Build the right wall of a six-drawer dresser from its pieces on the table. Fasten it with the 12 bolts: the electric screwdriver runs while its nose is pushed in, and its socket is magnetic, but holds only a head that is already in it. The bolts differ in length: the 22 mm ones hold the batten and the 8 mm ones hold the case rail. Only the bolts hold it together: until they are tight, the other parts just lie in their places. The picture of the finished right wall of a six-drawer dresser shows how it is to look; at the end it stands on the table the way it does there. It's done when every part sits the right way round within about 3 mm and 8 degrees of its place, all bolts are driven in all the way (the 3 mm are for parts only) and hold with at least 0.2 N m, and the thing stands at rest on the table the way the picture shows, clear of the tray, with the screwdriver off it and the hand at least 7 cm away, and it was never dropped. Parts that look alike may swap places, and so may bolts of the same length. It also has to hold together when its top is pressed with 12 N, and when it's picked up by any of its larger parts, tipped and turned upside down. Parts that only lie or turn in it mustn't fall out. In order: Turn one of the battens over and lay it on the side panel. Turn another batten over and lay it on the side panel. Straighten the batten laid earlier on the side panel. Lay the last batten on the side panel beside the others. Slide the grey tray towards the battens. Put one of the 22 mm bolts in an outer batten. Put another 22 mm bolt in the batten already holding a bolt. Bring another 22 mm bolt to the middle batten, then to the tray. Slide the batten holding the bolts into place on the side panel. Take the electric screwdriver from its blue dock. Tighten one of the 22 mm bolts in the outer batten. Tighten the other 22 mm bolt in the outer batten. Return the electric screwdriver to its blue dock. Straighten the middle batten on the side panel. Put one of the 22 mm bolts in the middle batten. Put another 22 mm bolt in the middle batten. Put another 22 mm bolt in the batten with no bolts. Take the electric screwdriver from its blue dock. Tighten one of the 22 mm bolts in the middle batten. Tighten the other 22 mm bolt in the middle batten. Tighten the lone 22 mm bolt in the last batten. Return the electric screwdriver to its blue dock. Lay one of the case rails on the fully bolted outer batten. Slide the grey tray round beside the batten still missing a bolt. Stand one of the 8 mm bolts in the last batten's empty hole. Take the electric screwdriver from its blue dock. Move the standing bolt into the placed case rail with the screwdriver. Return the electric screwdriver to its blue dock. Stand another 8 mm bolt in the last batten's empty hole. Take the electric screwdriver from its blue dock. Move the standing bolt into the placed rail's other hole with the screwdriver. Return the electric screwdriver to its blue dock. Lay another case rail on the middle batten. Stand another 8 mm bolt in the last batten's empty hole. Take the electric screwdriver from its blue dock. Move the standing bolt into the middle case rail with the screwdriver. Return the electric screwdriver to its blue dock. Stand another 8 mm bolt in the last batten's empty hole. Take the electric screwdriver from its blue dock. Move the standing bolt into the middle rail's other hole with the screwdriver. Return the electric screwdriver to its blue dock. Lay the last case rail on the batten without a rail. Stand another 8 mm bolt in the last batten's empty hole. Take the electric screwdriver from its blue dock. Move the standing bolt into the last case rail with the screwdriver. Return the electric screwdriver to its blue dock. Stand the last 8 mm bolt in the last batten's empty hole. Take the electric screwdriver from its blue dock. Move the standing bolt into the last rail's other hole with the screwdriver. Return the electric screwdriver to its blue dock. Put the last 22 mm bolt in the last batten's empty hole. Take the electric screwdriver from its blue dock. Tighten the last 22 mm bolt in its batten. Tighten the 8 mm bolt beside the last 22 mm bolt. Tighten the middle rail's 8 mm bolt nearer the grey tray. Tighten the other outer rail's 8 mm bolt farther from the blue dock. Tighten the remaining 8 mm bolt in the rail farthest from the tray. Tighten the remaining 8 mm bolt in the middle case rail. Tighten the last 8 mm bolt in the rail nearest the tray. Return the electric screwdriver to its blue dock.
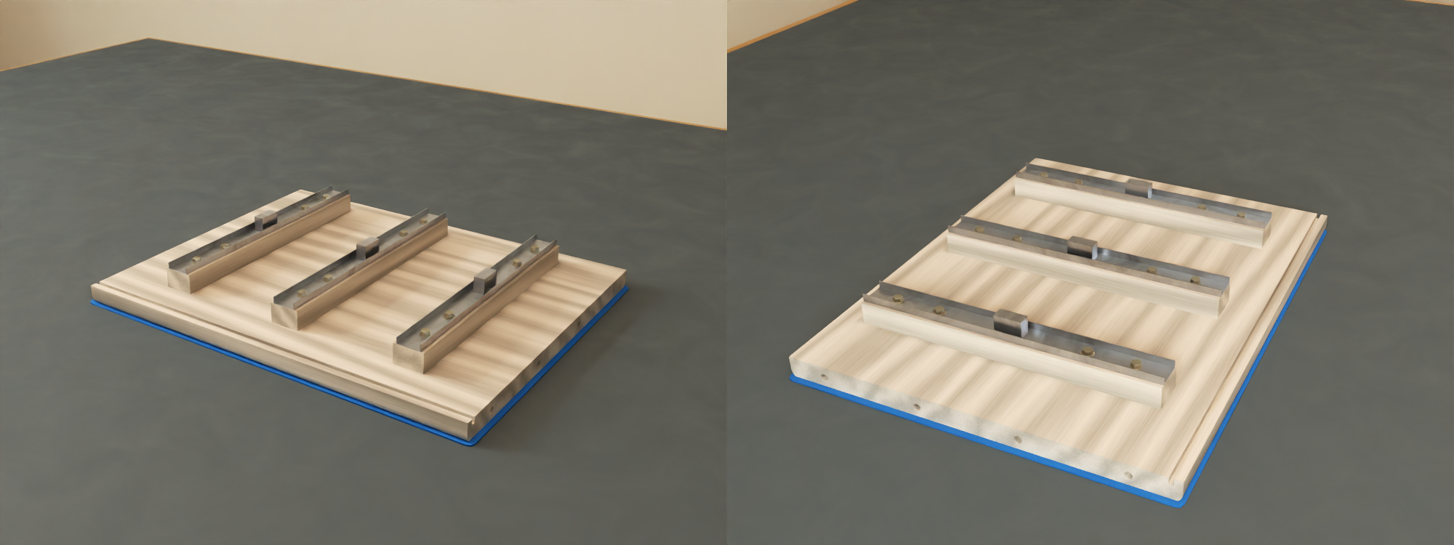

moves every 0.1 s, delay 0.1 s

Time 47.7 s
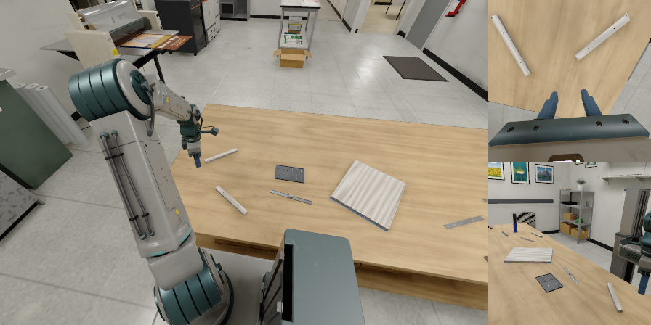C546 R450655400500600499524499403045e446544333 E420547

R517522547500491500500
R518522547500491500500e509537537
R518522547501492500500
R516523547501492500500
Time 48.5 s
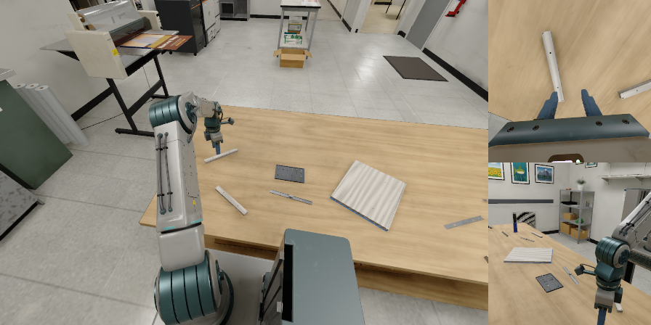C546 R463673437500600499546499411045e456578360 E420547

R505518517
R502513507
R501507502
R500503500
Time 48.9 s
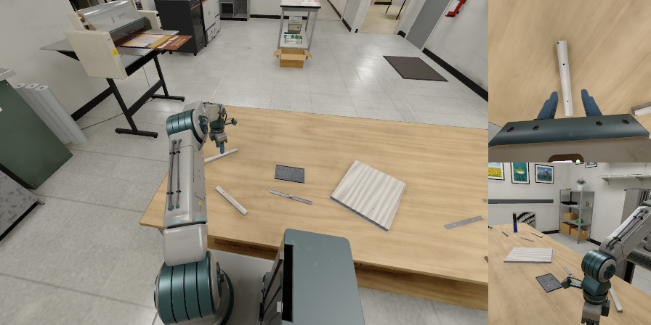C546 R465680442500600500549500413045e458585363 E420547

R500501500500499500500
hold
hold
hold
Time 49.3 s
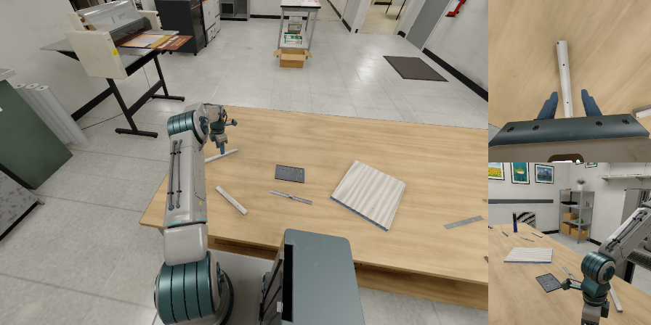C546 R465681443500600500549500413045e459586363 E420547

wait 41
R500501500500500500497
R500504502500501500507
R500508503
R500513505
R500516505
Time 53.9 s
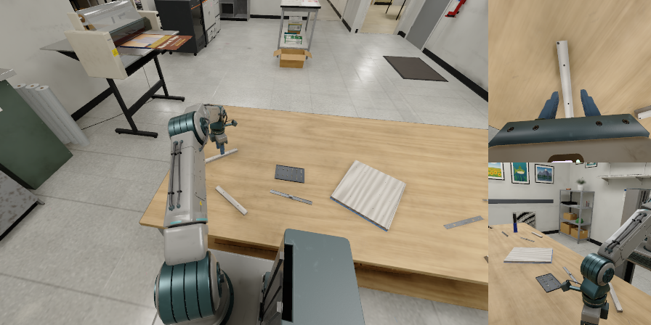C546 R465682443500600500549500413042e459588364 E420547

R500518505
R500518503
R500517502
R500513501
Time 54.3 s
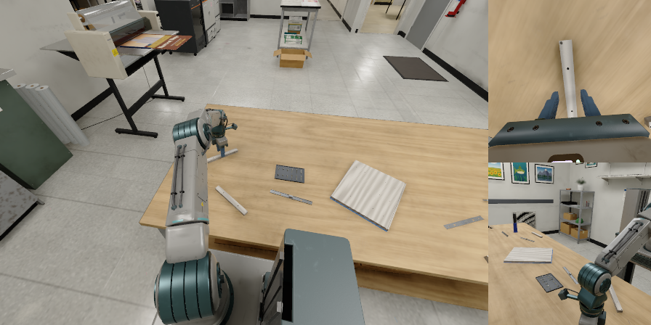C546 R465690445500600500549500413042e460596366 E420547

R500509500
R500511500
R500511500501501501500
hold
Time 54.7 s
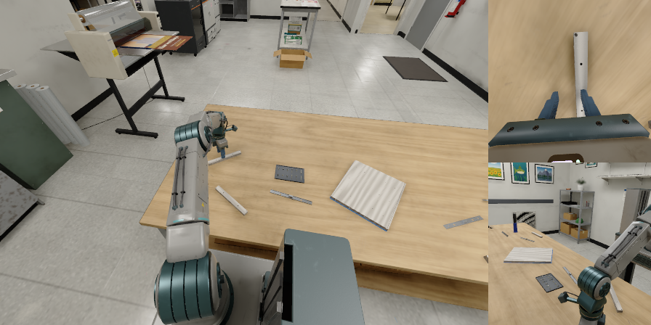C546 R465691446501600499549499413042e460597367 E420547

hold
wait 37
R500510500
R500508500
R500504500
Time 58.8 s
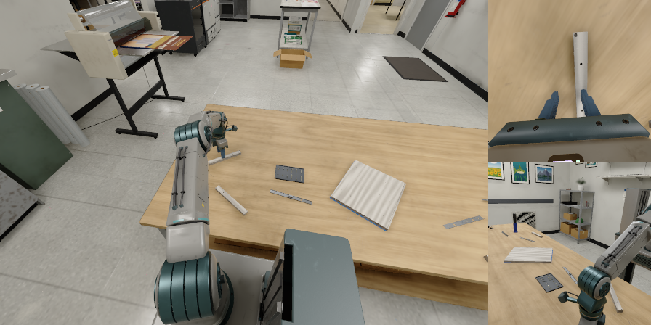C546 R465691446500600500548500412042e460596367 E420547

R500497501
R500490501501500501503
R500483501
R500482499
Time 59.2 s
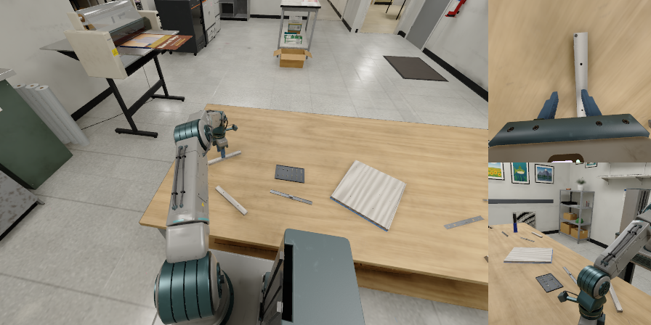C546 R465690445500600500548500412045e460595366 E420547

R500486500
R500492500
R500496500
hold
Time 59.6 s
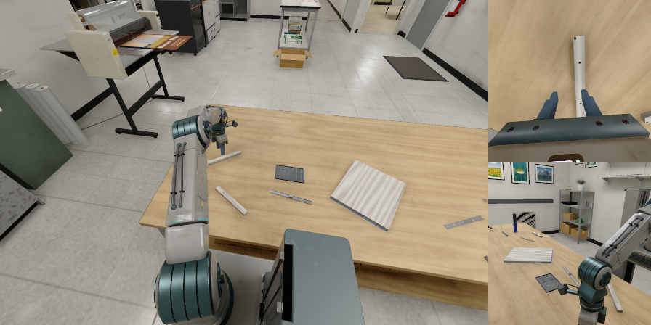C546 R465684446499600501548501412045e460590365 E420547

hold
hold
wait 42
R500500500500500500497
R503502498
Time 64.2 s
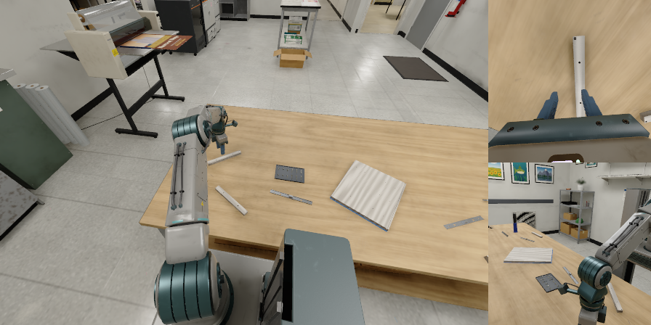C546 R465684445499600501548501412044e460590365 E420547

R506505495e498499499
R509508492500501500500
R509510491
R509512492499501500500
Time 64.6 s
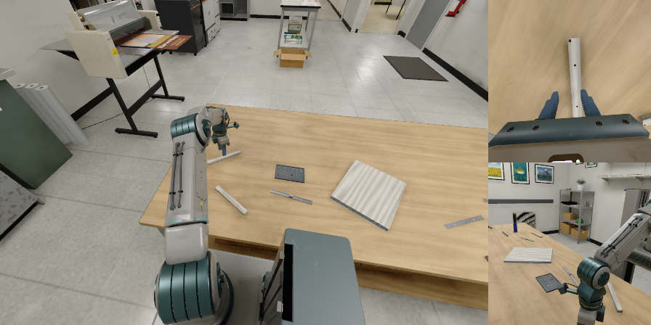C546 R468685443499600501547501412042e460589364 E420547

R507515494499501500500
R504515496
R502513499
R501509500
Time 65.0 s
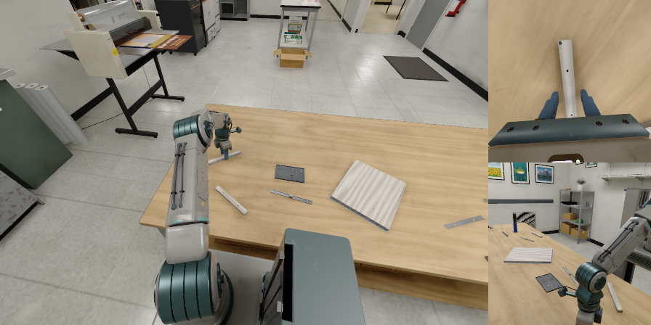C546 R470692441499600500547500412042e461591365 E420547

R500506500
hold
hold
hold
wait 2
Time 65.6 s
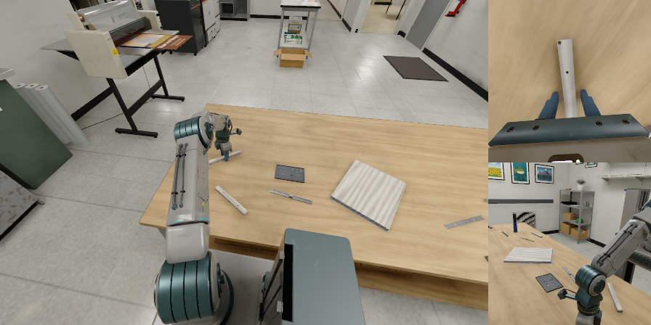C546 R470693441499600500547500412042e461592365 E420547

hold
hold
hold
hold
hold
R500500500
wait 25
R500500500500500500460
R500500500500500500460
R500500500500500500466
hold
hold
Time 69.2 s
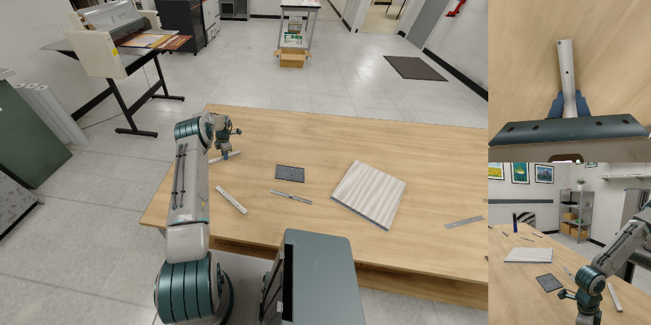C546 R470693441499600500547500412020e461592365 E420547

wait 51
R500498500
R500494500
R500488499
R499483499
R495480496500499500500
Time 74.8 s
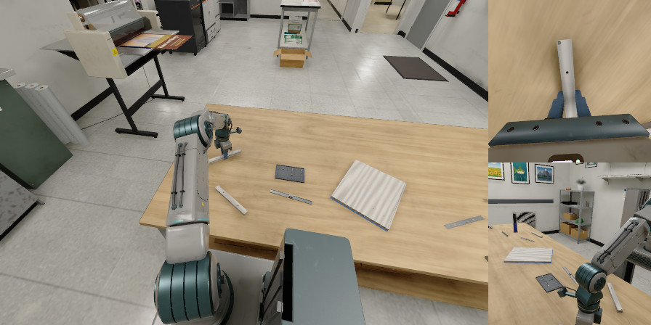C546 R470690441499600500547500412020e461591365 E420547

R489481492500497500500
R479485484500495500500
R470490476500493499500
R462493470500490499500
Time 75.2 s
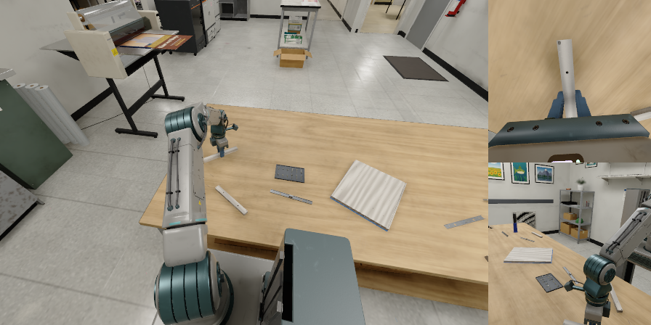C546 R463683435500600500552500415020e456579360 E420547

R459494467500489500500
R458495467500489500500
R458497467499489500500e475477482
R456497467499489500500
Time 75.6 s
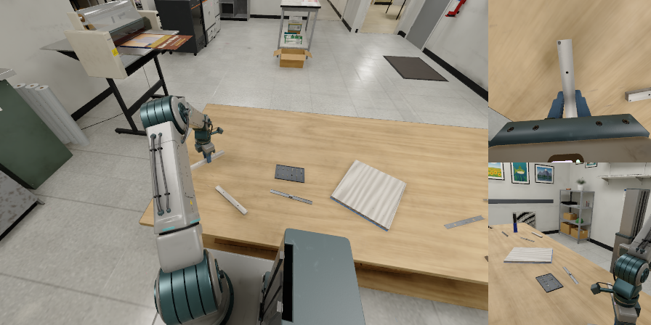C546 R446682422500600500565500424020e446569353 E420547

R456497467500489500500
R456497467500489500500
R455496466500489500500
R456497465500489500500
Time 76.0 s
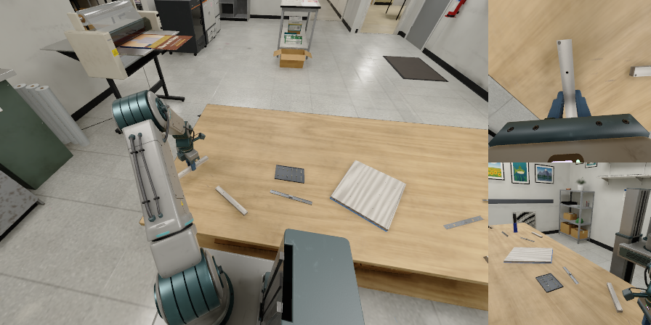C546 R431681410500600500574500433020e439563347 E420547

R457498465500489500500
R458497465499489500500e479490479
R458496465499489500500
R457495465500489500500
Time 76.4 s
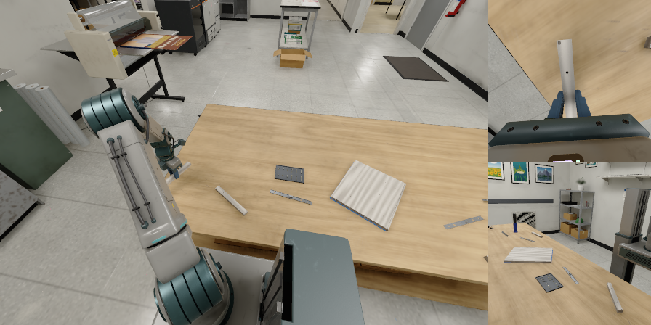C546 R411680394500600500585500447020e429557336 E420547

R457496466500489500500
R457497467500489500500
R457498466500489500500
R457497466500489500500
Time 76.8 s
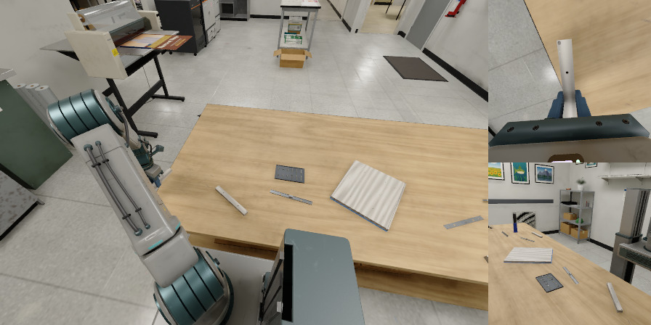C546 R394679380500600500592500461020e422554328 E420547

R457497467500489500500e480499478
R459496470500489500500
R462495471500490500500
R470495477500493501500
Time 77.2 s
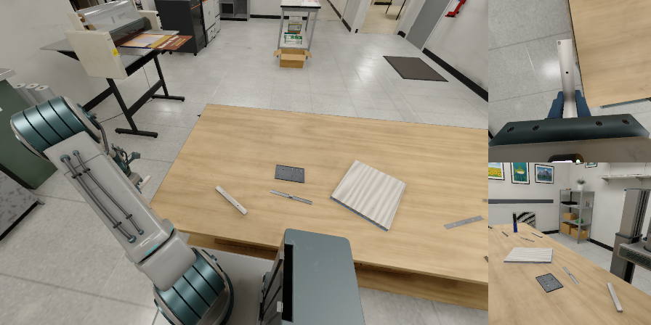C546 R378677367500600501597500476020e415554320 E420547

R479497484499495501500
R488498492
R495499498500499500500
hold
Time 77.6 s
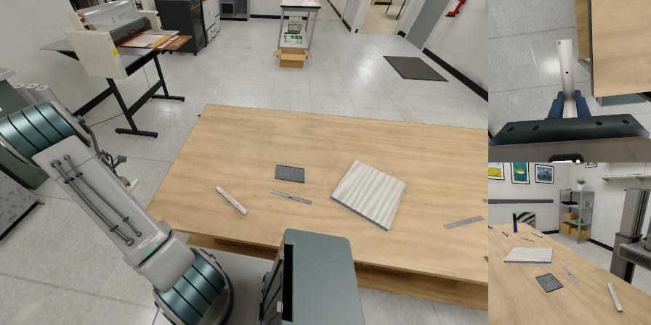C546 R372676363500600500598500480020e413554317 E420547

hold
hold
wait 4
B499500500
B494500500
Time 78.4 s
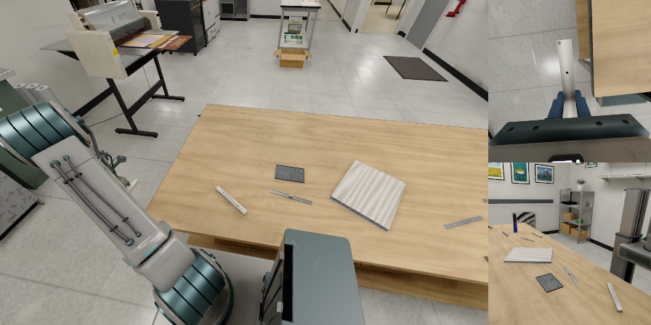C546 R372676363500600500598500480020e413554317 E420547

B486500500
R501499499 B478500502
R499499497500499500500 B470500507
R496500494500498500500 B463499510
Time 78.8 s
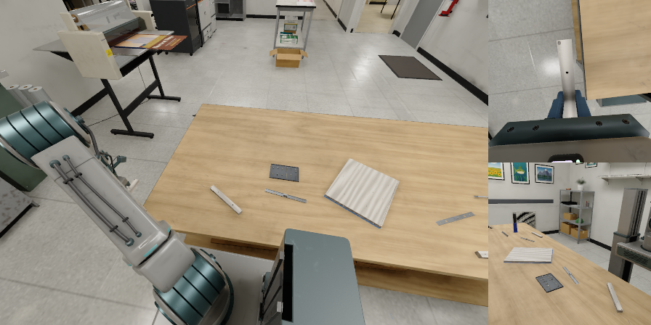C546 R372676363500600500598500480020e411554317 E420547

R496500494 B456499511
R498499496 B450499510
B444498508
R501499501 B438498509
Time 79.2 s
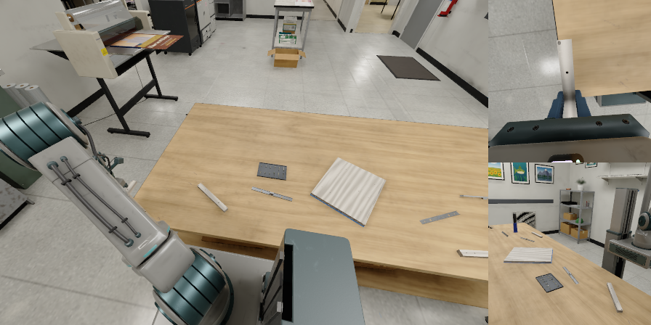C546 R371676361500600500598500482020e412554316 E420547

B434498508
R502500503 B430498505
R503500504 B427498504
R503500503500501500500 B424498503
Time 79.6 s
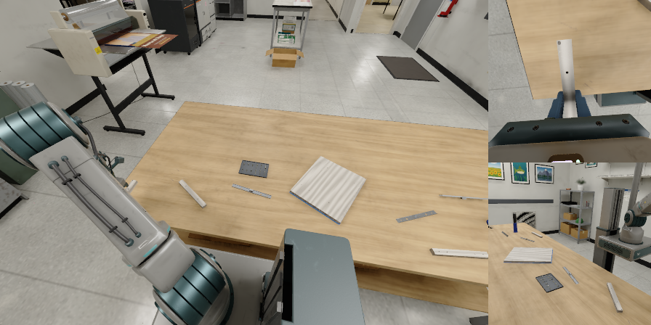C546 R371676362500600500598500482020e412554317 E420547

R503499502 B423498502
R502500502 B423498501
R501500502 B423499500
R501500502 B424499499
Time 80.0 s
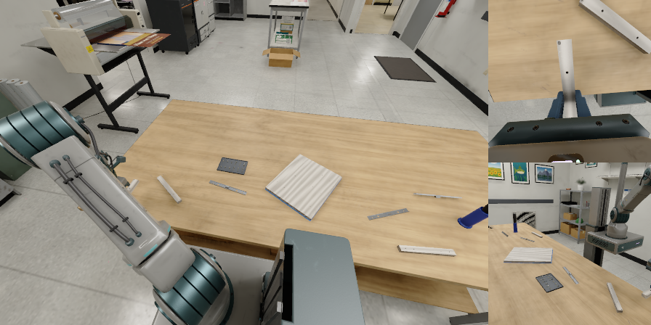C546 R372676363500600500598500481020e413554317 E420547

R501500502500501500500 B426499500
R500500500 B429499501
R499500499500500500500 B432499500
B437499500
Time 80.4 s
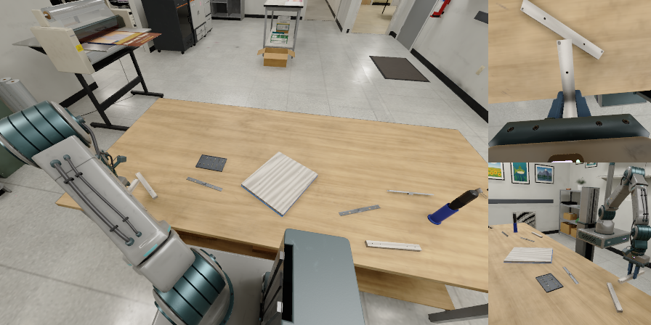C546 R372676363500600500598500480020e412554318 E420547

B442499500
R500500500 B448499500
B454499500
B460499499
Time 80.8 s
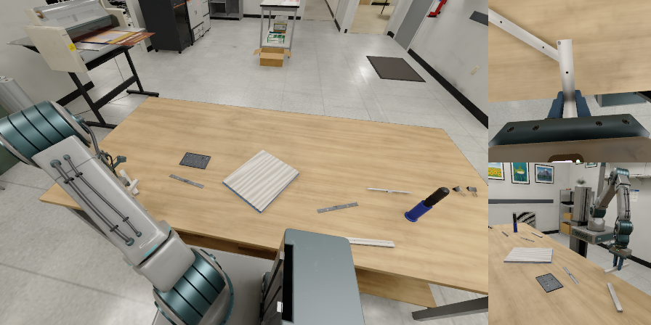C546 R372676363500600500598500480020e412554318 E420547

R500500501 B467500499
B475500498
B484500498
B492500499
